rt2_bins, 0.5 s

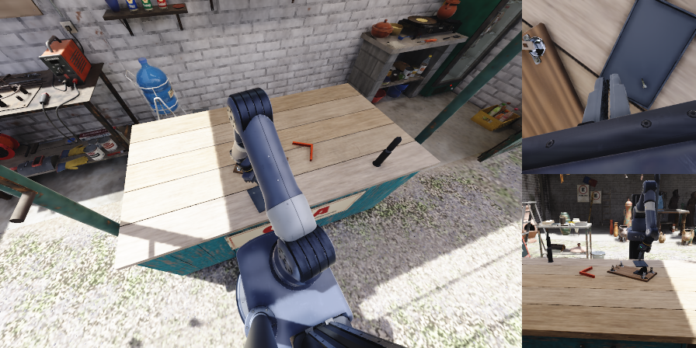R 474 -11 828, -19 -34 -92, -79 61 -6, 6. Base. Camera 10 132 1604, 54 -18 -82, -31 -95 0

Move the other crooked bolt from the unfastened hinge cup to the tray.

0 117 128 94 125 129 129 241 128 128 128
